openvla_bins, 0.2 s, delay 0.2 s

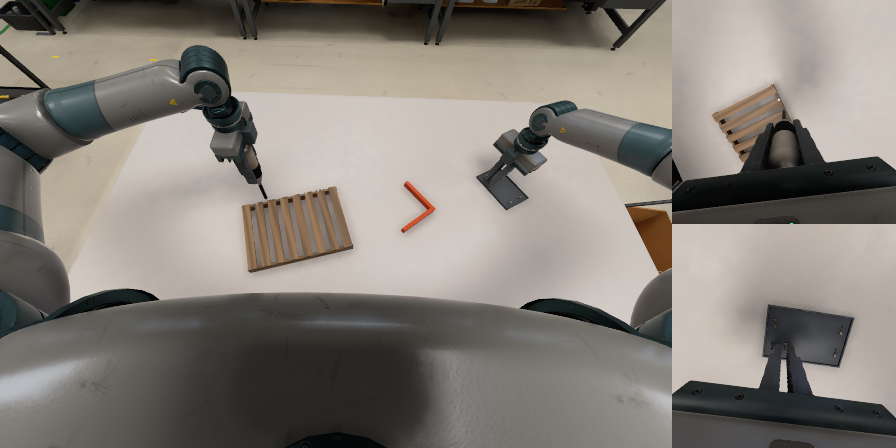R 521 -147 826, -1 42 91, 46 81 -37, 10. L -217 -135 642, 0 42 91, 6 -91 42, 36. Base. Camera 708, 0 -42 -91

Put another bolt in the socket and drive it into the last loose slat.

128 128 128 128 128 128 20 128 128 128 128 128 128 1 128 128 128
